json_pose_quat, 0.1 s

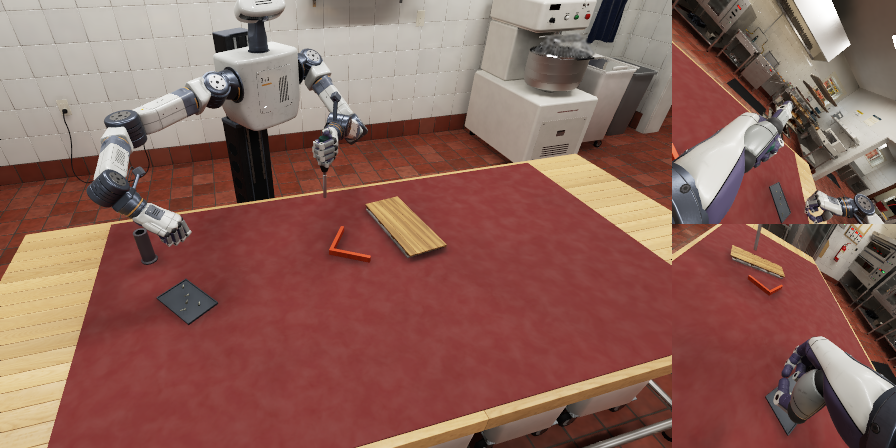R 451 -625 134, -8 13 -99, 80 61 1, 0, tips 18 37 104, 19 54 105, 7 43 71, -10 40 63, -21 39 57. L 581 -251 329, -16 -99 0, -99 16 0, 0, tips 65 -95 79, 22 -46 78, 5 -45 78, -12 -44 78, -30 -52 80. Base. Camera 1376 -936 833, -57 57 -59, 71 70 0
{"right": {"position": [0.451, -0.625, 0.134], "rotation": [0.065, -0.442, -0.894, -0.039], "gripper": 0.000, "thumb": [0.018, 0.037, 0.104], "index": [0.019, 0.054, 0.105], "middle": [0.007, 0.043, 0.071], "ring": [-0.010, 0.040, 0.063], "little": [-0.021, 0.039, 0.057]}, "left": {"position": [0.581, -0.251, 0.329], "rotation": [0.537, 0.460, -0.538, 0.458], "gripper": 0.000, "thumb": [0.065, -0.095, 0.079], "index": [0.022, -0.046, 0.078], "middle": [0.005, -0.045, 0.078], "ring": [-0.012, -0.044, 0.078], "little": [-0.030, -0.052, 0.080]}, "base": [0.000, 0.000, 0.000]}

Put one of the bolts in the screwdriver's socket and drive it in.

{"right": {"position": [0.467, -0.637, 0.126], "rotation": [0.071, -0.517, -0.851, -0.057], "gripper": 0.002, "thumb": [0.018, 0.034, 0.106], "index": [0.019, 0.060, 0.107], "middle": [0.006, 0.043, 0.073], "ring": [-0.010, 0.040, 0.065], "little": [-0.021, 0.039, 0.060]}, "left": {"position": [0.581, -0.251, 0.330], "rotation": [0.536, 0.461, -0.540, 0.457], "thumb": [0.064, -0.096, 0.080], "index": [0.023, -0.047, 0.074], "middle": [0.005, -0.045, 0.075], "ring": [-0.012, -0.045, 0.076]}}
